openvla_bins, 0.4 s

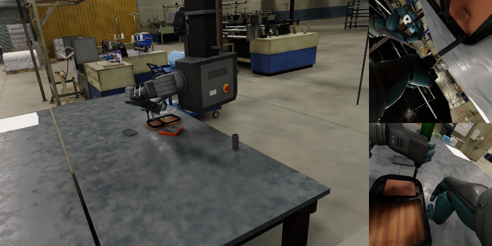R -187 -94 2215, 8 98 19, -100 8 0, 2, tips 17 35 107, 18 60 108, 6 43 74, -10 40 66. L -346 -124 2115, -94 1 34, -32 34 -88, 0, tips 35 -64 103, 20 -38 67, 5 -37 67, -9 -34 61. Base. Camera 772, -8 -93 -36

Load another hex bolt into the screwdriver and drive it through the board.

128 128 128 128 128 128 5 128 128 128 128 128 128 128 128 128 128 128 128 128 128 128 128 128 128 0 128 128 128 128 128 128 128 128 128 128 128 128 128 128 128
